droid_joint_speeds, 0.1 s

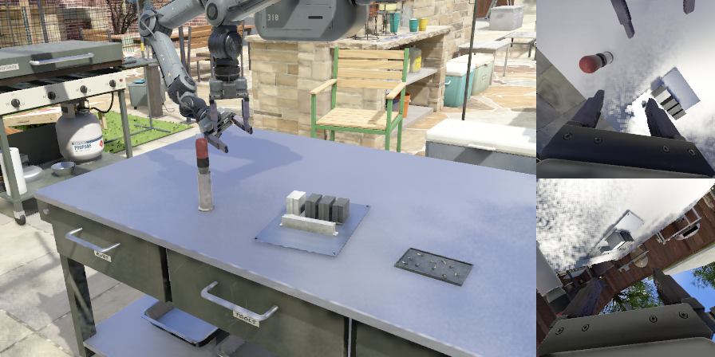R joints -12 73 -53 123 -4 21 45, 221 -137 175, 24 92 -32, -85 36 39, 91. L joints 98 -4 -109 101 -70 4 -127, 350 -72 257, 0 1 -100, -62 79 0, 72. Torso joints 520. Base. Camera 1455 645 601, -82 -45 -36, -47 88 -3

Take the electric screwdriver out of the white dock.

[0.00, 0.00, 0.00, 0.00, 0.00, 0.00, 0.00, 0.03, 0.15, -0.44, 0.07, -0.65, -0.01, 0.42, -0.75, 0.30, 0.000, 0.000, 0.000, 0.00]
